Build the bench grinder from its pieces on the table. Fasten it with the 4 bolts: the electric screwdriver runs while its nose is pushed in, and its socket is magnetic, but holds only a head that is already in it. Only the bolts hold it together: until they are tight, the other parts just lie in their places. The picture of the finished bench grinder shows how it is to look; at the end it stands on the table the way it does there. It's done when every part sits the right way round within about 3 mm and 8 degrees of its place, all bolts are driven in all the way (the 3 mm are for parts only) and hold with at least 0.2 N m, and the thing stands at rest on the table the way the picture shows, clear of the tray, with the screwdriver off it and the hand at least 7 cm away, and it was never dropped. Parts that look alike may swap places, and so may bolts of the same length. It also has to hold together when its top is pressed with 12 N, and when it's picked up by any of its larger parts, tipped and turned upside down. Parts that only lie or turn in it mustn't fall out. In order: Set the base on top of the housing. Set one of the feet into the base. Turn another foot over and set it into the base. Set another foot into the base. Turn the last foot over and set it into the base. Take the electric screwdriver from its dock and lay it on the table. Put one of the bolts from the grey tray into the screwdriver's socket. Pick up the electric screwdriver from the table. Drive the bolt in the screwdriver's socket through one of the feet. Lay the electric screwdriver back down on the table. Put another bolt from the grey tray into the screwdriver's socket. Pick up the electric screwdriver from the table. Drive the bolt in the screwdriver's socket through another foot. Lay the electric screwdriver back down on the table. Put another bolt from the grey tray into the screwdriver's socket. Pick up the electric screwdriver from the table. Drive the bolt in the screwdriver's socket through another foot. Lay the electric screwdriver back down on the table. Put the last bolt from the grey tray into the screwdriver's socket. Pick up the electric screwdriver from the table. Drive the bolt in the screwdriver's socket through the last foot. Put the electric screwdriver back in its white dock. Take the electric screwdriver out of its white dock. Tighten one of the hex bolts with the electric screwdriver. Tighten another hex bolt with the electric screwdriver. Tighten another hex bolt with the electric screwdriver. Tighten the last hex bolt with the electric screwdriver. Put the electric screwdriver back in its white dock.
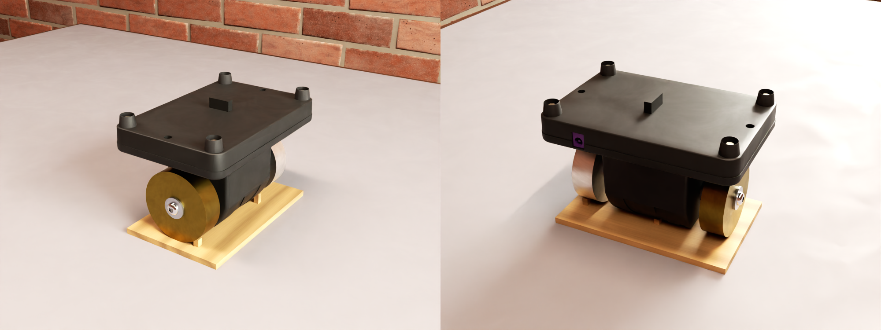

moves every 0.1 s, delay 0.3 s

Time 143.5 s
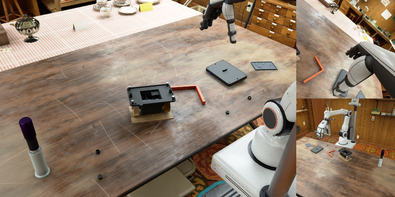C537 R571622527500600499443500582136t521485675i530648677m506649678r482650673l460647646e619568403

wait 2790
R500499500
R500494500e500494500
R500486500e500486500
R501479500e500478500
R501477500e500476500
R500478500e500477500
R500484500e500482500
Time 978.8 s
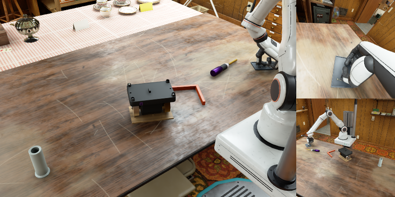C537 R654692574500598520596505472000t524553655i526581657m509561605r486557593l470556585e616560488

hold
R499500499
Rt500500499
hold
Ri499499500
hold
R500501499
Ri500499500
R500500499t500502499i500498499m500501499r500500499l500500499
Rt501503499i501497499m500500496r500500496l500500496
Rt501504498i501496498m500500495r500500496l501500496
Rt500503499m500500495r500500496l501501496
Ri500498499m500500496r500500496l501501496
R500500499i500498500m500500496r500501496
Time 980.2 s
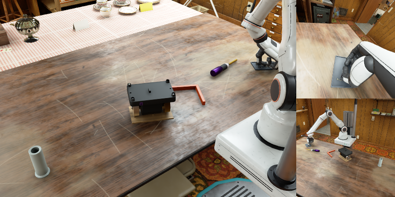C537 R654692574500598520596505472000t524555653i526579656m509562603r486557592l470556583e616560488

Rt500502500m500500496r500501496l500501497
R500500499m500500496r500501496l500501497
R500501499i500498500m500500496r499501496l500501497
Rt500502500m500501496r499501497l500501497
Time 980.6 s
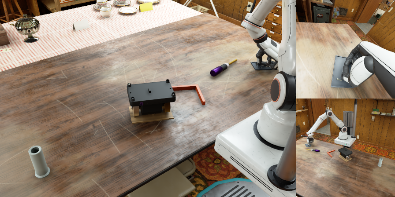C537 R654692574500598520596505472000t525557653i527576655m509562597r486557586l470557578e616560488

Rr499502498
Rm500502498r500502498l500501498
Rr500502499
R499501499
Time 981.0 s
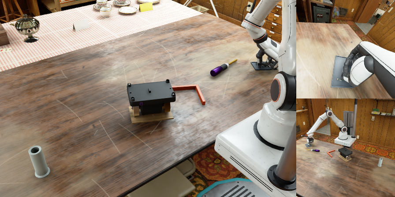C537 R654692574500598520596505472000t525558653i527575655m509562591r486558582l470558574e616560488

hold
Rt500503499i500498499
Rr500501499
hold
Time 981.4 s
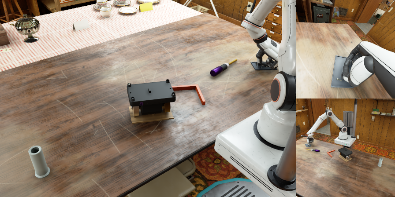C537 R654692574500598520596505472000t525558653i527575655m509564589r486561580l469559572e616560488

hold
R500501499
R500500499
R500499499
R500497499
R500495499
R500494500
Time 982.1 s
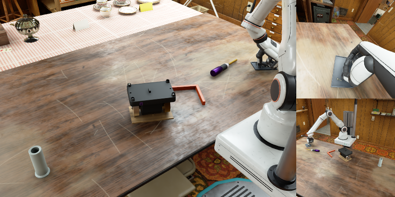C537 R654692574500598520596505472000t525558653i527575655m509564589r486561579l469559572e616560488

Ri501497499
hold
R500499499
Ri500497499
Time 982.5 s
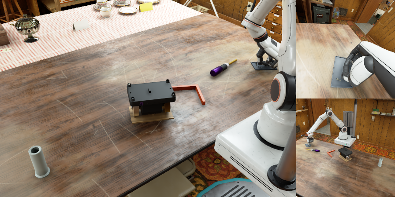C537 R654691574500598520596505472000t524559653i527575655m509564589r486561579l469559572e616560488

hold
Rt501503499
hold
hold
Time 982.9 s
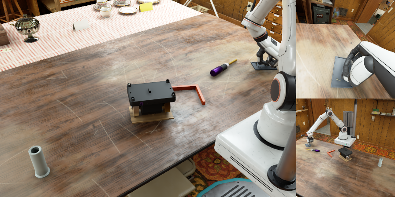C537 R654690574500598520596505472000t524558654i527575655m509564589r486561579l469559572e616560487

hold
hold
hold
hold
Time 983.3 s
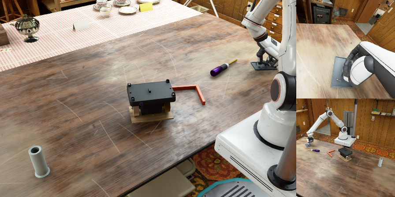C537 R654690574500598520596505472000t525558654i527575656m509564589r486561579l469559572e616560487

hold
hold
hold
Rt500504498
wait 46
Ri501496498
R499497500t501505498i501495498
R497495501
R491493505501501499500
R483493509502501498500t501506497i501495497
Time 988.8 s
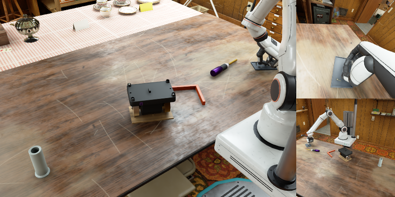C537 R654690574500598520596505472000t524558654i527575656m509564589r486561579l469559572e616560487

R475494515503502497500
R468494520504503496500
R463495523505503496500
R461498522506504496500
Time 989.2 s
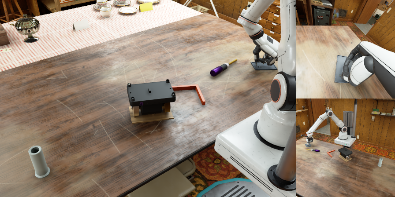C537 R649688578503598522596504471000t524559654i527575656m509564589r486561579l469559572e614560488

R463500521507504496500
R467502519507503497500
R475503514505502499500
R482505507504502500500
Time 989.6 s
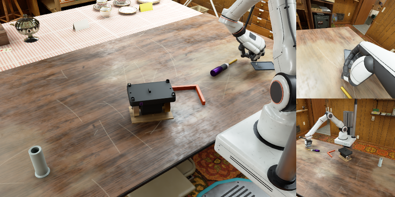C537 R631686590512595530593499464000t524559654i527575656m509564589r486561579l469559572e603567495

R489507502
R494507499
R498505497
R499503497
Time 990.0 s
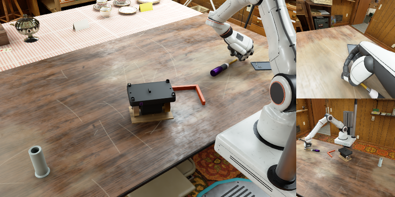C537 R622689594515593535592500461000t524559654i527575656m509564589r486561579l469559572e598572498

hold
R500500499
hold
hold
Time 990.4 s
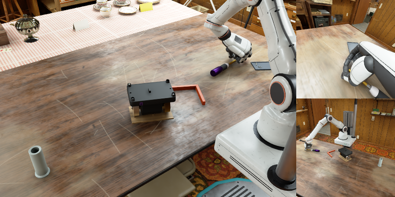C537 R622691594514593535592500462000t524559654i527575656m509564589r486561579l469559572e598572498

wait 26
R499499498
R497499496
R497499495
R497499496
R497499498
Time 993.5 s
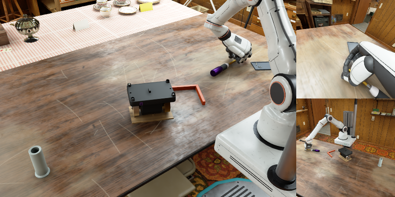C537 R621691593514593535592500462000t524559654i527575656m509564589r486561579l469559572e598572498

R497499499
R498498500497504501500
R500498500494510502500
R500499500491512500500
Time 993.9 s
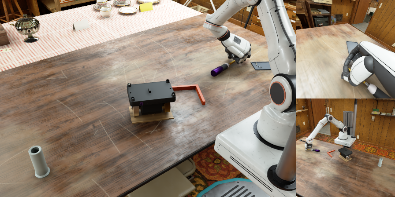C537 R620691592514593535592500462000t524559654i527575656m509564589r486561579l469559572e597571497

R500500500489512498500
R500501499493510503500
R502501499500508510500
R503499498504506514500
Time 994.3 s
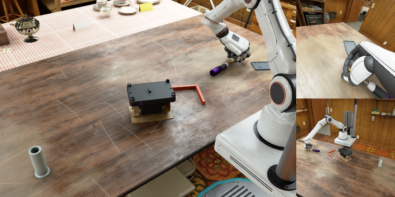C537 R620690592517595525587498451000t525559654i527575656m509564589r486561579l469559572e597577502

R502498498505505514500
R501498498499506507500
R500499499492507498500
R499501501487507493500
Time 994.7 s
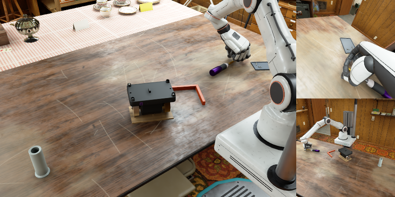C537 R619691592508598520580505440000t525559654i527575656m509564589r486561579l469559572e600580504

R499501501486506492500t501503498i500498499m500500501r499499501l500499501
R500501500487505492500m500499503r500499503l501499503
R500501499488505492500m500499505r500499504l501499504
R500501499494503496500r500499503l501499503
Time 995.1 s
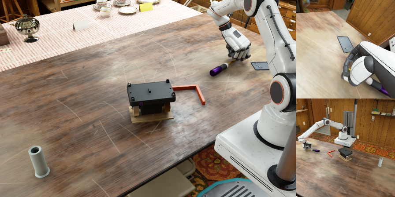C537 R619691591508599510573501432000t525559654i527575656m509564589r486561579l469559572e601588509

R500501498504499502500m500500503r500499502
R501499497510497505500l501499501
R500498497512499509500
R500498497511500511500m500500501r500500501
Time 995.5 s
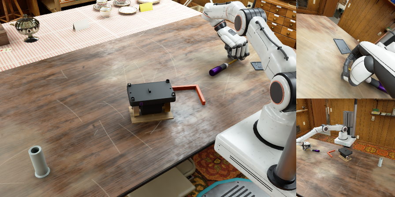C537 R620691591517598493568484429000t525559654i527575656m509563594r486560584l469558576e599608516

R500497497506500506500i501497499
R499497498499500499500t500504498i501496498m500500499r500500499l500501499
R498499499496500497500t500505498m500500498r500501497l500501498
Ri501495498m500501497l500501498
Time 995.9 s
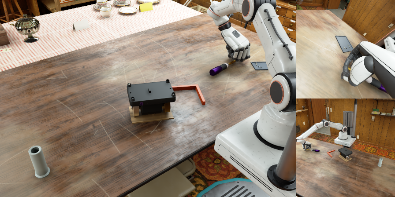C537 R619692591505599510570504429000t525559654i527575656m509562595r486559585l470557577e602587509

R500499499t500506497m500501497r499501497l500501498
Rm500501497r499501497l500501498
Ri500495497
Rm500500498
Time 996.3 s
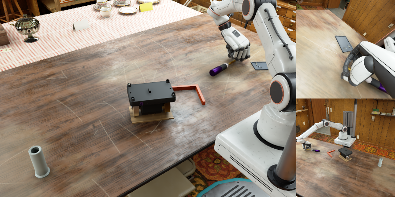C537 R619691590507600507570500429000t526559654i527575656m509563593r486560583l469558575e601590510

Rr500501499
Rt500504497i501496498
Rt500503498i501498499m500500502r500500501l501500501
Rm500499504r500499503l501499503
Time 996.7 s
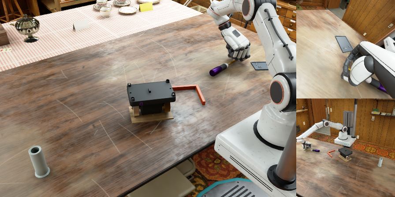C537 R619691590507600507570500429000t525559654i527574656m509564590r485561580l469559573e601590510

Ri500498499m500499505r500498504
Ri500497499l501499502
Rt500504498m500500501
Rt500505498i501496498m500500499r500500499l501500500
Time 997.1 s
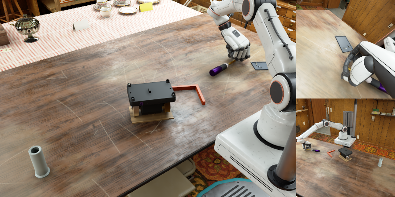C537 R619691590507600507570500429000t525558654i527575656m509563592r486560582l469558575e601591510

Rm500501498r500501498l500501499
Rt500506497i501495497m500501497r500501497l500501498
Ri501494497m500501497r500501497l500501498
Rr500501497l500501498
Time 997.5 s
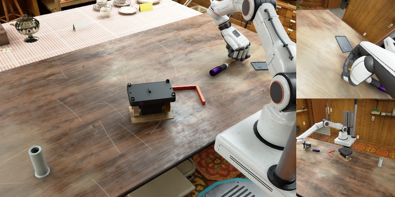C537 R619691590507600507570500429000t525559654i527575656m509563594r486559584l470558576e601591510

Rm500500498
hold
hold
hold
hold
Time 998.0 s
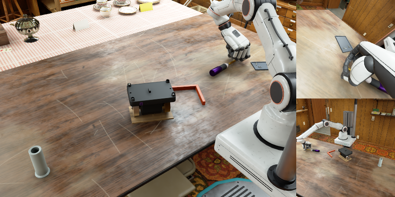C537 R619691590507600507570500429000t525559654i527574656m509564589r486561580l469559572e601590510

hold
Rl501500499
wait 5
Rt500505497i500495497
Ri500496498
Rt500504498
Ri501497499m500500501l500500501
Rm500500502r500500501l501499502
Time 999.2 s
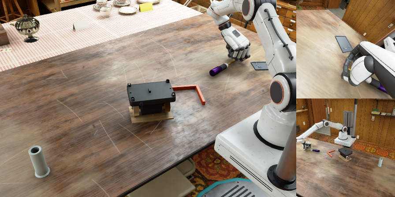C537 R619691590507600507570500429000t525559654i527574656m509564589r486561580l469559572e601590510

R501499500t500503498
hold
R502499501
R502499501r499500500
